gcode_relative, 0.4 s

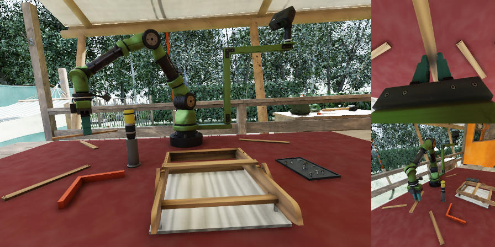R 196 -391 120, 0 0 -100, 85 53 0, 21. Camera 864 39 243, -99 -4 -16, -4 100 -5

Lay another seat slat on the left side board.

G91 G1 X22.4 Y67.4 Z53.4 A0.2 B-0.1 C21.6 S0.0
